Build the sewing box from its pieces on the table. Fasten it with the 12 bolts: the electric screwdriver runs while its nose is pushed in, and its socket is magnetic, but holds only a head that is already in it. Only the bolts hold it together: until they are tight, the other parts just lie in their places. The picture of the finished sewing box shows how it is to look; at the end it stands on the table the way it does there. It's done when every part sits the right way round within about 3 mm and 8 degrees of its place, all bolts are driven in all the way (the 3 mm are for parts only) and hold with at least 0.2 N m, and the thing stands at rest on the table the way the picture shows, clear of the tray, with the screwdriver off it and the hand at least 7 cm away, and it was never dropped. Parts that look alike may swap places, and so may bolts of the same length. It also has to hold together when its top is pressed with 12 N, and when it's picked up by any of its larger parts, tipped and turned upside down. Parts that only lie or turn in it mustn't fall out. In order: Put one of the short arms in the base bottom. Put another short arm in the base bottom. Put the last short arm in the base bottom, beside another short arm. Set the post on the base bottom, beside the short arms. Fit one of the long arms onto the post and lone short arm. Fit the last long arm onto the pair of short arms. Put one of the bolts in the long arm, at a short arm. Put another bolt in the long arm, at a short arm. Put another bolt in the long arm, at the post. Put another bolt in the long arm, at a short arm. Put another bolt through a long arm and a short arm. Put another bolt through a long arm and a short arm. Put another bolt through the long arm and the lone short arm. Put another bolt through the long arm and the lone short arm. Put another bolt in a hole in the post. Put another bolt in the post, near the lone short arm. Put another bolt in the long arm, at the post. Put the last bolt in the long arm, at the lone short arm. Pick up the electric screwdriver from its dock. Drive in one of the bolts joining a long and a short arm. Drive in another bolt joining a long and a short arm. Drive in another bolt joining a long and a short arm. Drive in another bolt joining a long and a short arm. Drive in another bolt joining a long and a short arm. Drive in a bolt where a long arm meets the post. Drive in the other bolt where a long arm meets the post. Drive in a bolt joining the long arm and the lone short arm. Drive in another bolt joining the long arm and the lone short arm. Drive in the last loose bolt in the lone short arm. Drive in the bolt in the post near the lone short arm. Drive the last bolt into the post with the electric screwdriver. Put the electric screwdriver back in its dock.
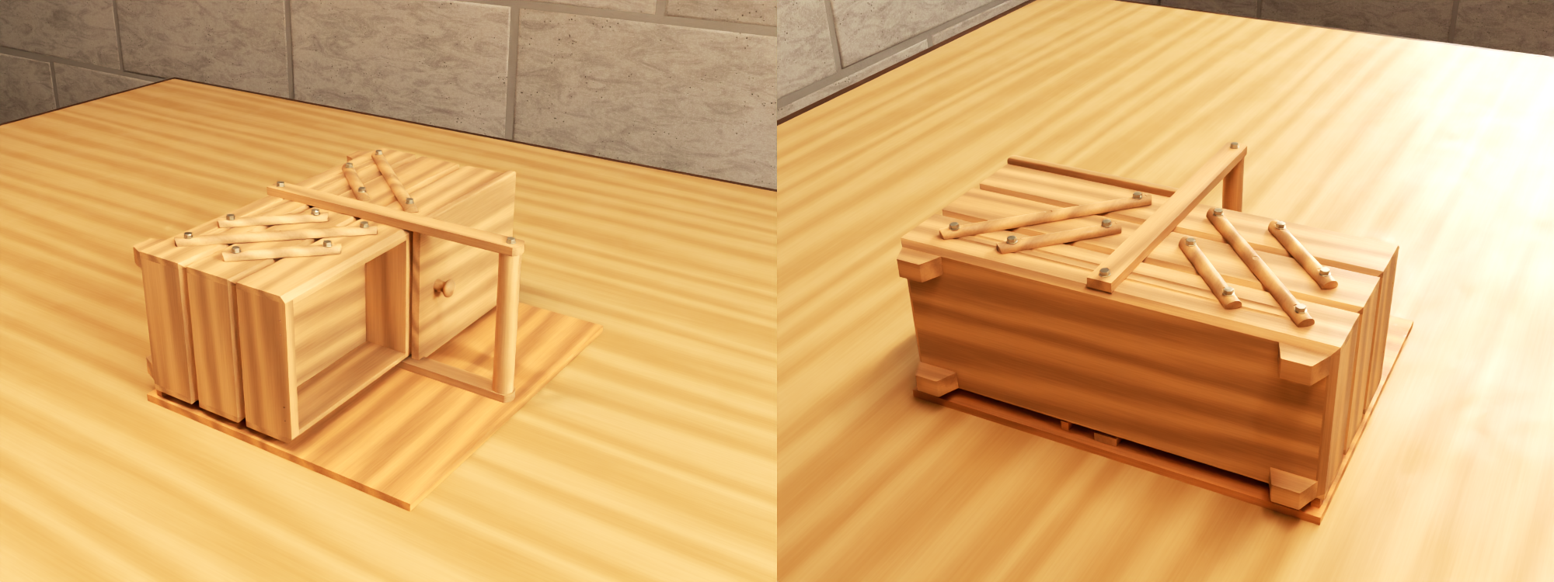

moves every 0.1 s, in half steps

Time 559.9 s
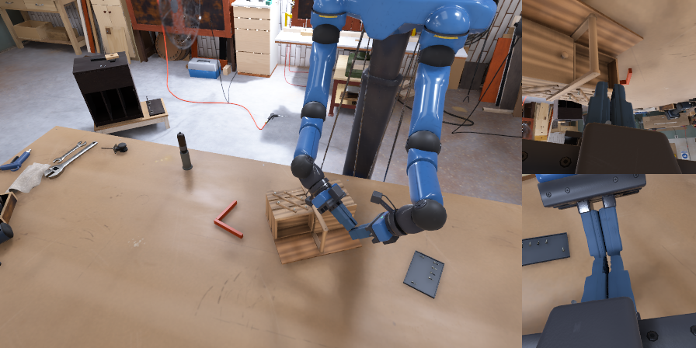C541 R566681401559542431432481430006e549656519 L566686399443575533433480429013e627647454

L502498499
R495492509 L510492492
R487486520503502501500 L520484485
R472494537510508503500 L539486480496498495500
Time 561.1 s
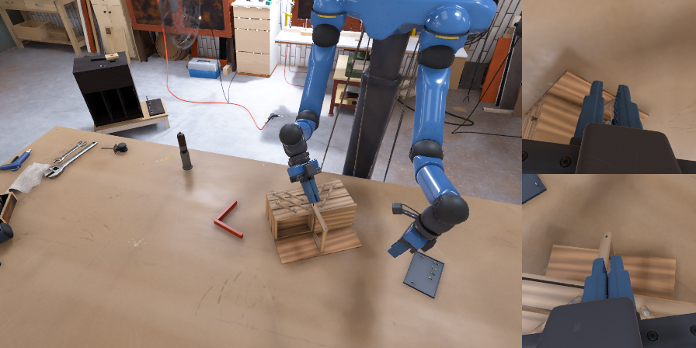C541 R541686433531572438413496451006e547676538 L600700392472596511433489427015e636661460

R440516576528524506500 L572548492484494470500
R440516576529524508500 L574548492484494470500
R443516579529522508500 L574548490482494471500
R451518567524520506500 L576546491482496471500
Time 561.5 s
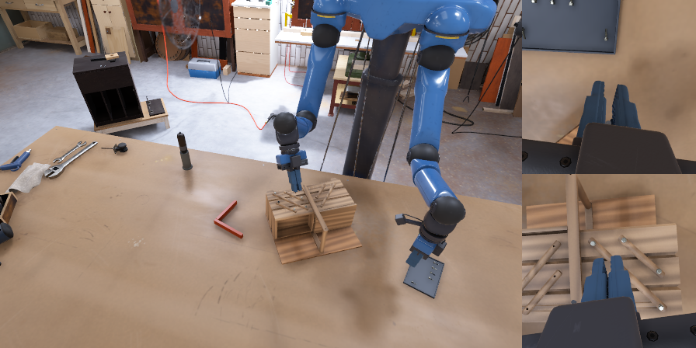C541 R528689450516585450405499468006e545679542 L616710390494600497435494425012e638669467

R463524552519516505500 L576544491482496471500
R478530530514508503500 L576542491482494471500
R492530512 L572542492482494471500
R499522503 L558542494486494476500
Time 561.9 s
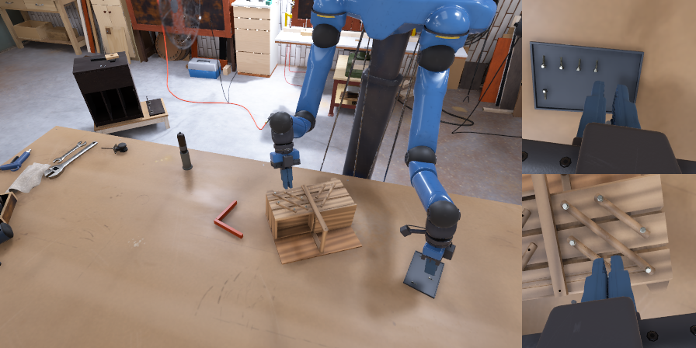C541 R522695457511590458403500475006e544681545 L633720388517597484437499423012e641676474

L542542496489496483500
L525538498494498490500
L509532501
L501520502499500498500
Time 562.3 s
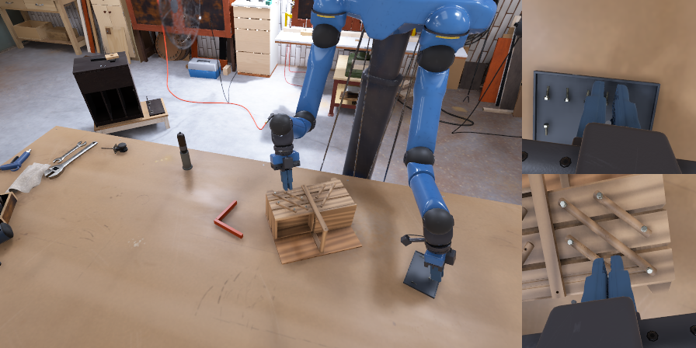C541 R522696457511590458403500475006e545681546 L639728388526595480438500421012e642679476

hold
L500500500
hold
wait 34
R498502501 L500502500500500500503
